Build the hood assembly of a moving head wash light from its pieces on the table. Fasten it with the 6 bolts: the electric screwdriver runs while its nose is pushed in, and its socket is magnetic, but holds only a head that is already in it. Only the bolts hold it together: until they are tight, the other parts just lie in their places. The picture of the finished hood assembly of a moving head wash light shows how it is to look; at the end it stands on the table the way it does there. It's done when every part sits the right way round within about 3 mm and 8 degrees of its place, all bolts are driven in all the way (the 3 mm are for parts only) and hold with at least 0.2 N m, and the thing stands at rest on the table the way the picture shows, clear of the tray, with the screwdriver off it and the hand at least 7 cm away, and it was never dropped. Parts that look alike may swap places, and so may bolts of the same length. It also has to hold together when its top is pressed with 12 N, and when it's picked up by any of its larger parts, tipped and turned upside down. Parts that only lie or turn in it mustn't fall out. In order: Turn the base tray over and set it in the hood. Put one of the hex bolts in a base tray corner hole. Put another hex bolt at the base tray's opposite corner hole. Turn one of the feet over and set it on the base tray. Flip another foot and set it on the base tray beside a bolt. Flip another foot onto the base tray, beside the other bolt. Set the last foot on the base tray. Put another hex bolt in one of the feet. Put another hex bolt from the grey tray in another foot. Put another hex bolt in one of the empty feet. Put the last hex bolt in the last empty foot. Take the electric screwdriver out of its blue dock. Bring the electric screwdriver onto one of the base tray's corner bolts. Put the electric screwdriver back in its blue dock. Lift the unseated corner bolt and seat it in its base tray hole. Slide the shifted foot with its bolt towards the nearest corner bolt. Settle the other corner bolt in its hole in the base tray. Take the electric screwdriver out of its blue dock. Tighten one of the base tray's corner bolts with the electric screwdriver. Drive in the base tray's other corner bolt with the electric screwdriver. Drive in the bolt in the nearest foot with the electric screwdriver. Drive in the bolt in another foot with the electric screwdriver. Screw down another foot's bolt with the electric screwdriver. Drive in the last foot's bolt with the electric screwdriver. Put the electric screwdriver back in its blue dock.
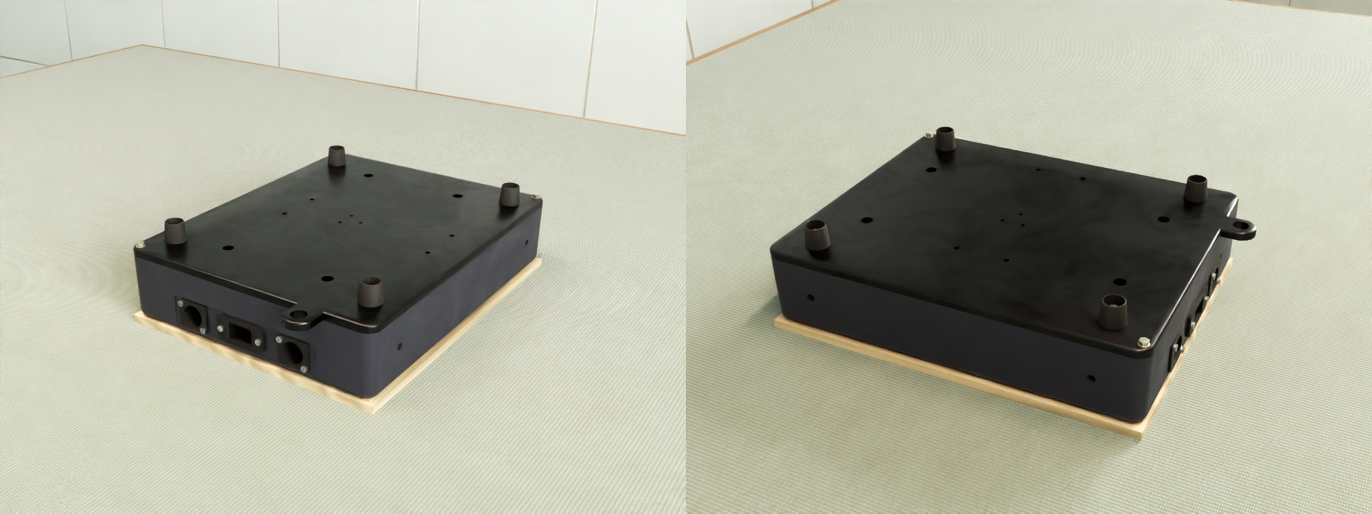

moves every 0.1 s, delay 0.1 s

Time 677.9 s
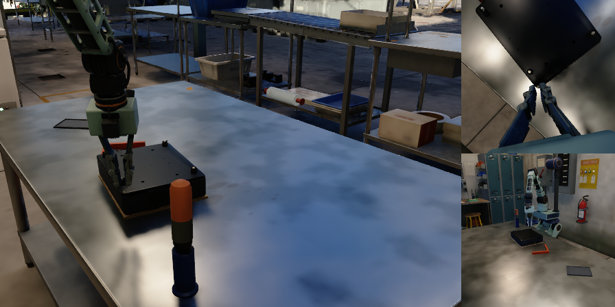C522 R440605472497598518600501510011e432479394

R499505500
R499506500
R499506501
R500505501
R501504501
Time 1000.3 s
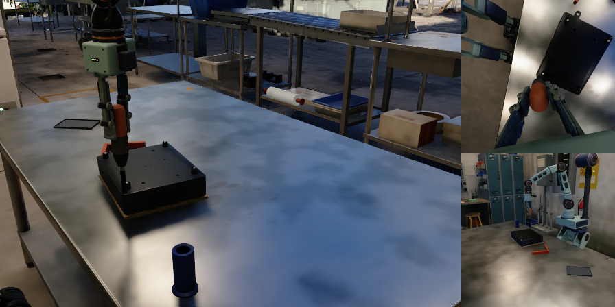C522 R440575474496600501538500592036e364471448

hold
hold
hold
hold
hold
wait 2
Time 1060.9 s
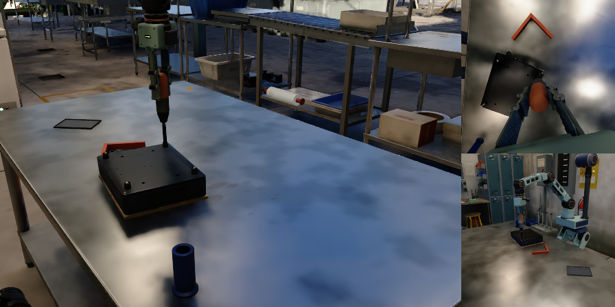C522 R453574547497600502539500592036e394494480

hold
hold
R500506500
hold
hold
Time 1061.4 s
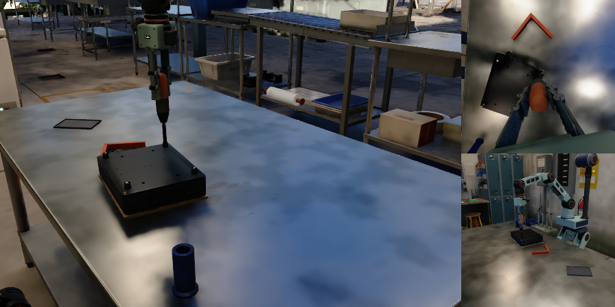C522 R453574547497600502539499592036e394494480

hold
hold
hold
hold
hold
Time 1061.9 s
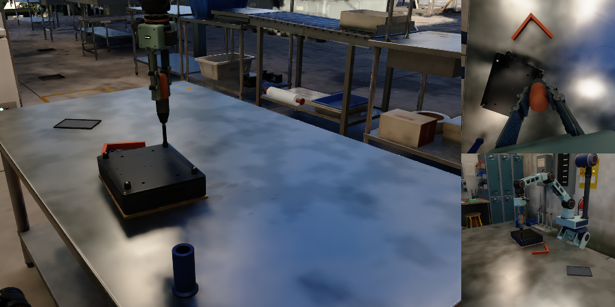C522 R453574547497600502539499592036e394494480

hold
hold
R499506500
hold
hold
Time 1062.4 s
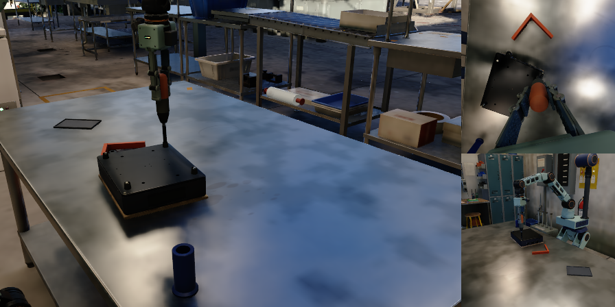C522 R453574547497600502539499592036e394494480

R500506500
hold
hold
hold
hold
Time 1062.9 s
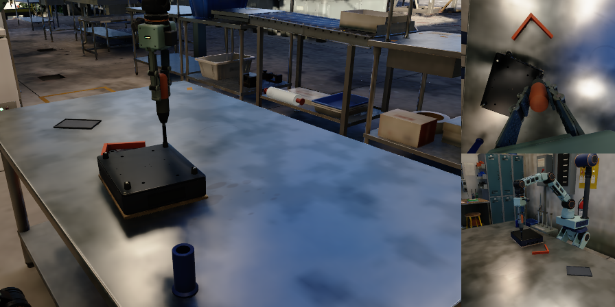C522 R453574547497600502539499592036e394494480

hold
hold
hold
hold
hold
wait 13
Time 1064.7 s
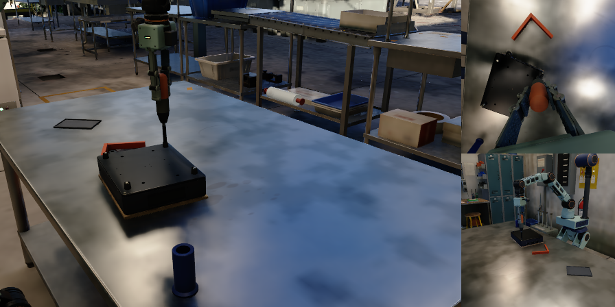C522 R453574547497600502539499592036e394494480

hold
hold
hold
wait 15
R500505500500499501500
R500503500500498501500
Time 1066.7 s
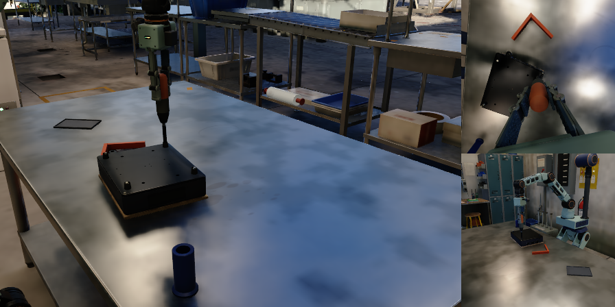C522 R453574547497600502539499592036e394494480

R499501500500498500500
R499499500500497500500
R500495500
R500492500500498501500
R498486500
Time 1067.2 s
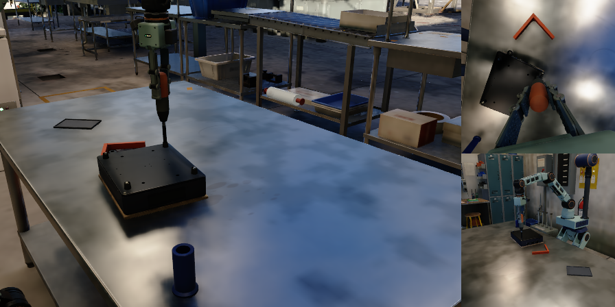C522 R453573547497600502535499594036e394494480

R496482499
R491484496
R483485492500501500500
R473486487
R466489484499501500500
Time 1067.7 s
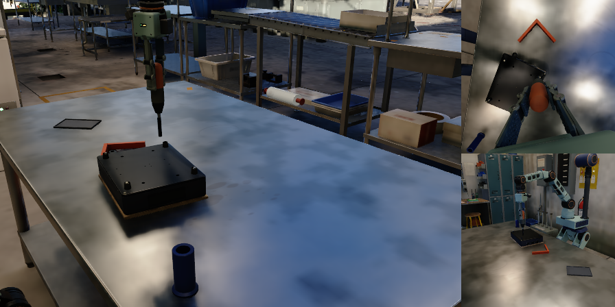C522 R449566545496600502535499594036e391490477

R460493481499502500500
R457496481
R457499480500501501500
R458501480500501501500
R463502483499502501500
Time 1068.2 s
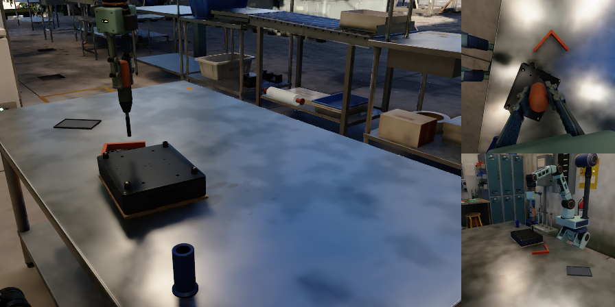C522 R427563535497600502537499593036e373476466

R469502486
R479502490
R486501493
R493500496
hold
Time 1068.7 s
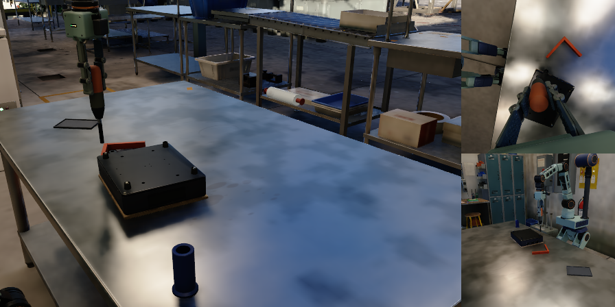C522 R413565528496600502539500592036e360471460

hold
hold
R500499500
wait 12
R501500499
R502501499
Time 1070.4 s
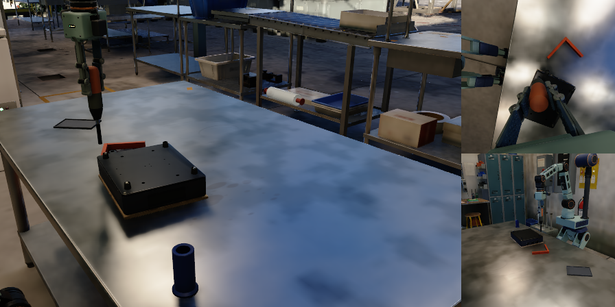C522 R412565527496600501539500592036e360471460

R504504499
R505506498501501499500
R505507498
R503506497500500500500
R503504499
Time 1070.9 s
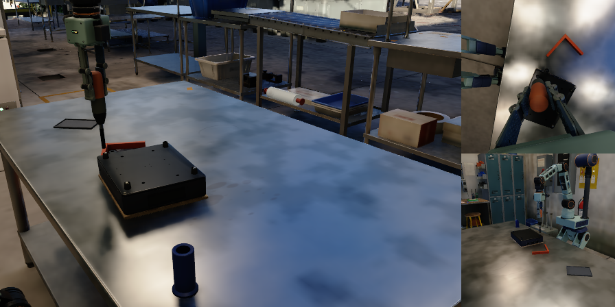C522 R414568527497600502539499592036e361471460

R502502500
R500500500
hold
R500499500
R500499500
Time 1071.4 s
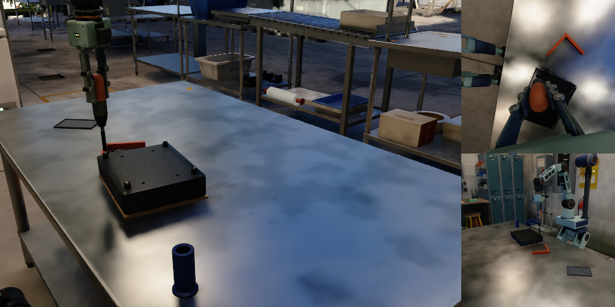C522 R415570526497600502539499592036e362472460

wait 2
R500499499
R501502499
R501504499
R500505499
R500504500
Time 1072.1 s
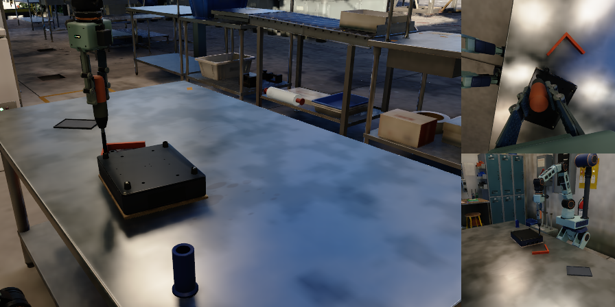C522 R415571526496600502539500592036e363472460

R500505500
R500505500
hold
hold
hold
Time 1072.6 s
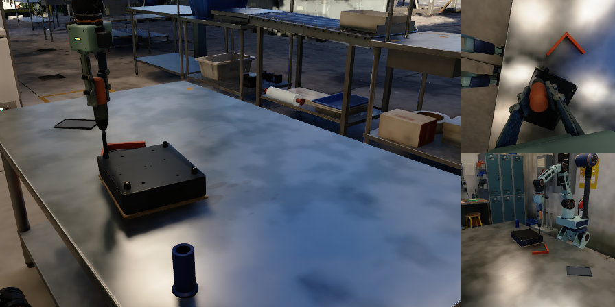C522 R415572526497600502539499592036e363472461

R499504500
hold
hold
R500504499
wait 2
R499504500
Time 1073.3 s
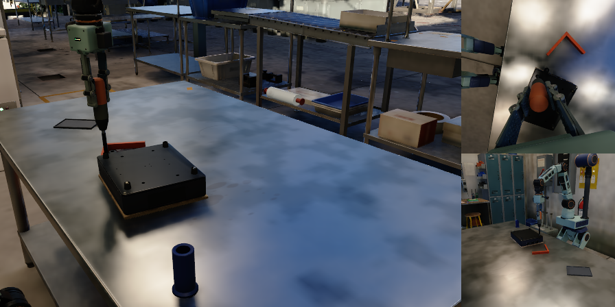C522 R415572526497600502539499592036e363472460

hold
R499504500
hold
hold
R499504500
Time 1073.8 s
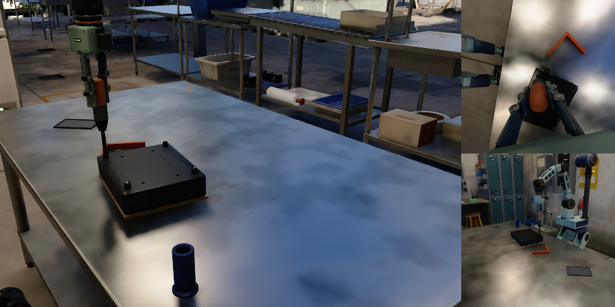C522 R415573526496600502539499592036e363472461

hold
hold
R500504500
hold
hold
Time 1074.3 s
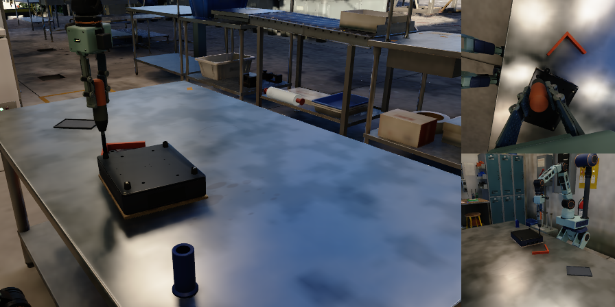C522 R415573526497600502539499592036e363472461

hold
R500504500
hold
R500504500
hold
